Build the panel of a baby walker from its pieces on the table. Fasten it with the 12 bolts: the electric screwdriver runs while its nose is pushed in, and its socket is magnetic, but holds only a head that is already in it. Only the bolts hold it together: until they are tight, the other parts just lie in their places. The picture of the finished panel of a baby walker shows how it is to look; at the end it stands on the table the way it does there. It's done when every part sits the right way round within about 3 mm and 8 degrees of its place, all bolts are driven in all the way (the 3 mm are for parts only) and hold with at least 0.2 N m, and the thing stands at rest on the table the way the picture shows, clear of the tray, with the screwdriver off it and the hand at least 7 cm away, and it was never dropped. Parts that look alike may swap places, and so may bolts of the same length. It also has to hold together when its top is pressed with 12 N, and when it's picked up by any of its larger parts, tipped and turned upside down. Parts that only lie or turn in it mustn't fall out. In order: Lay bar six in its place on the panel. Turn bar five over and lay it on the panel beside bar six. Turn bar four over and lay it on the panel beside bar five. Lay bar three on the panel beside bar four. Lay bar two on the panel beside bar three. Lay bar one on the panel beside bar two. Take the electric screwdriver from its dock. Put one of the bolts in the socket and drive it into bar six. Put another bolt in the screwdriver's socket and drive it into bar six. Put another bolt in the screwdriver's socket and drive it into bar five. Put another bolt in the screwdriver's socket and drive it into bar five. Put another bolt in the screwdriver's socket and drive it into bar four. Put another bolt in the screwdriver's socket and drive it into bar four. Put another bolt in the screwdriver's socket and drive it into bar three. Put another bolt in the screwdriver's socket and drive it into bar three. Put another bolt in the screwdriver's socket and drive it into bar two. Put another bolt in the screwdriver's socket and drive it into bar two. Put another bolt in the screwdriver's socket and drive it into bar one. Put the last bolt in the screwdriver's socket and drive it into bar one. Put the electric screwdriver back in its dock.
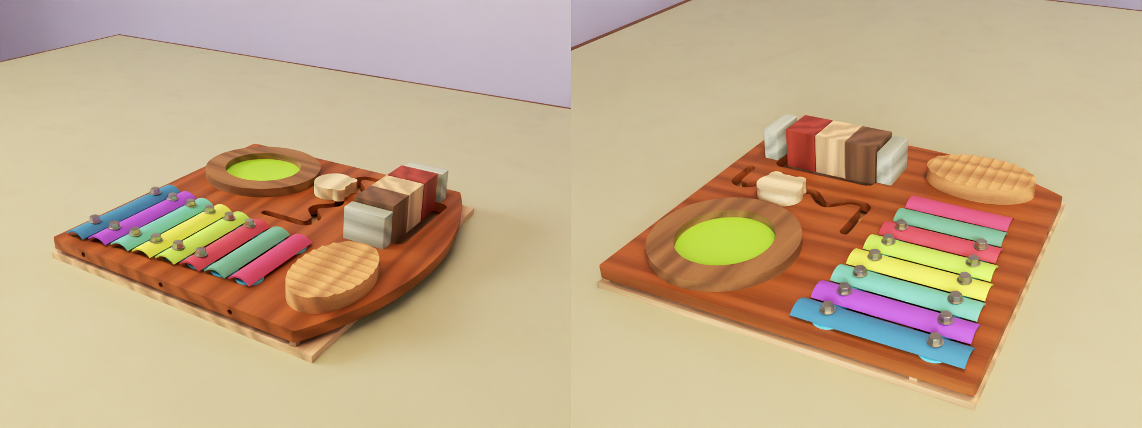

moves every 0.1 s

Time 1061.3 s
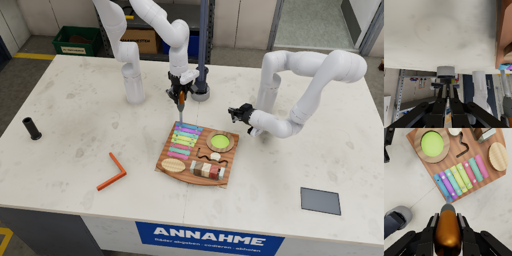C548 R488727495502600499428500430034e424603512 L547753504444541572422502438004e618645446

hold
hold
R499504500
hold
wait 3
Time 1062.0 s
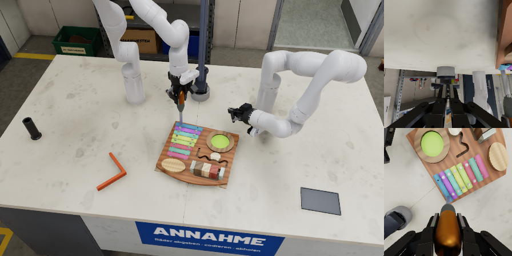C548 R488727495502600499428500430034e424603512 L547753504444542572422502438004e618645446

hold
hold
hold
R500501500
